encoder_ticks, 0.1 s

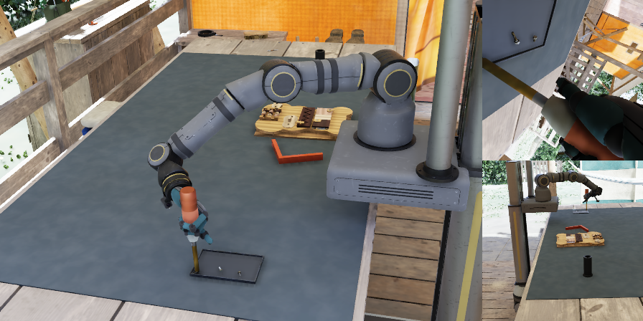R joints -24 80 8 46 60 83 156, 435 418 119, 4 92 -39, -100 2 -5, 0, tips 58 79 65, 17 26 67, 4 21 56. Torso joints 587. Base. Camera 26 1379 831, 25 -85 -46, -96 -26 -4
1776,2953,2142,2577,2731,2993,3826,0,58,79,65,17,26,67,4,21,56,587,0,0,2048

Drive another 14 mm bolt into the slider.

1775,2953,2143,2576,2730,2993,3824,0,54,80,68,18,25,60,5,25,51,587,0,0,2048
